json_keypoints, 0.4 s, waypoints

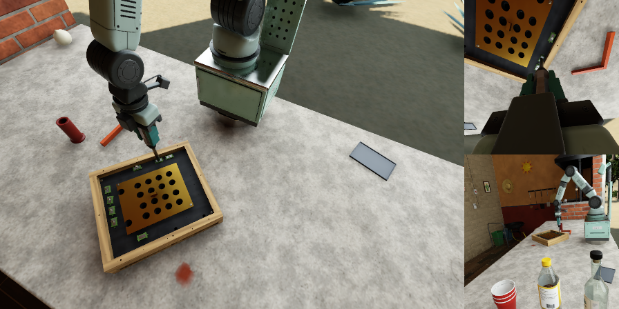R 376 -104 173, 0 0 -100, -2 -100 0, 29. Camera 604 231 644, -51 -19 -84, -44 89 6
{"arm": {"points": [375.3, -104.2, 293.1, 376.1, -79.8, 173.1, 374.9, -129.0, 173.1]}}

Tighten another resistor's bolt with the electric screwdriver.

{"arm": {"points": [381.3, -109.3, 326.6, 382.0, -99.3, 206.6, 381.5, -119.3, 206.7]}}
